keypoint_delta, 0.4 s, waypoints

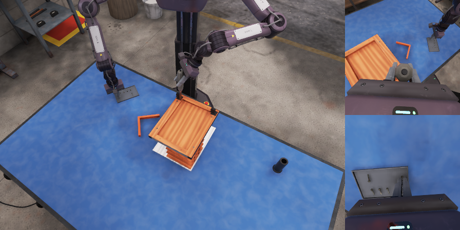R -397 1171 954, 0 100 0, -91 0 -41, 2. L -5 866 790, -57 81 -17, -28 0 96, 29. Base. Camera 1186, -3 83 56, 100 4 0

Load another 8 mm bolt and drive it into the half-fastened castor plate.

R500483499504500503496500500 L500505500510499474493500529 B500500500
